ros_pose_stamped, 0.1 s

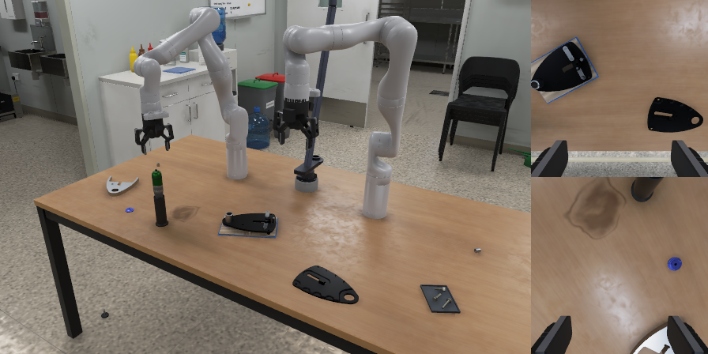R 444 -431 235, 0 0 -100, 88 -48 0, 80. L 428 169 372, 0 0 -100, 0 100 0, 85. Camera 1561 783 844, -77 -49 -42, -54 84 0
right_pose: {position: {x: 0.4437, y: -0.4306, z: 0.2351}, orientation: {x: -0.861, y: -0.508, z: 0.002, w: 0.001}}
right_gripper: {position: 0.0803}
left_pose: {position: {x: 0.4276, y: 0.1693, z: 0.3724}, orientation: {x: 0.000, y: -1.000, z: 0.000, w: 0.000}}
left_gripper: {position: 0.0854}

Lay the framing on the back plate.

right_pose: {position: {x: 0.4488, y: -0.4568, z: 0.2221}, orientation: {x: -0.917, y: -0.400, z: 0.001, w: -0.003}}
left_pose: {position: {x: 0.4276, y: 0.1692, z: 0.3724}, orientation: {x: 0.000, y: -1.000, z: 0.000, w: 0.000}}
